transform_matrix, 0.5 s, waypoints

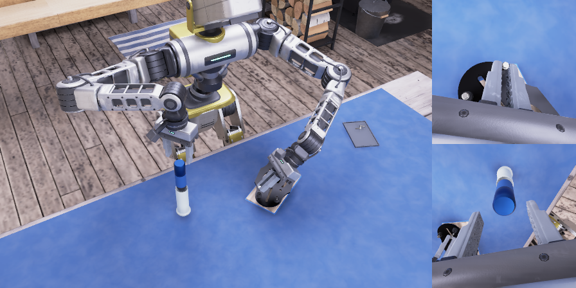R 361 -277 1013, 0 0 -100, -82 -57 -1, 58. L 454 -34 841, -11 -70 -71, -99 16 0, 8. Base. Camera 1171 -601 1854, -65 36 -68, 48 88 0
right matrix: 0.570 -0.822 0.005 0.361 -0.822 -0.570 0.003 -0.277 0.001 -0.005 -1.000 1.013; gripper: 0.058
left matrix: -0.110 -0.988 -0.109 0.454 -0.700 0.155 -0.697 -0.034 0.706 -0.001 -0.708 0.841; gripper: 0.008
base: 0.000 0.000 0.000

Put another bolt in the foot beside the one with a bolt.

right matrix: 0.570 -0.822 0.004 0.361 -0.822 -0.570 0.002 -0.277 0.000 -0.005 -1.000 1.013
left matrix: -0.107 -0.988 -0.111 0.455 -0.703 0.154 -0.694 -0.034 0.703 0.004 -0.711 0.836; gripper: 0.000
